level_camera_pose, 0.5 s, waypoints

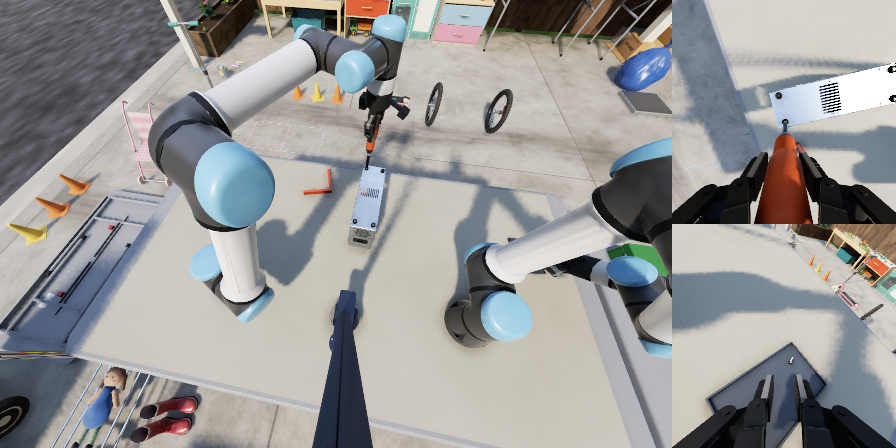R 760 780 307, -34 68 65, 65 -33 68, 23. L 124 509 632, 1 100 0, -44 1 -90, 42. Camera 846, 0 87 49, 100 0 0
R690695327466568565565467568023 L531627408501600500456501410042

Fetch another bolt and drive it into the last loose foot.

R691694324462552577587492549023 L531627408501600500456501410033
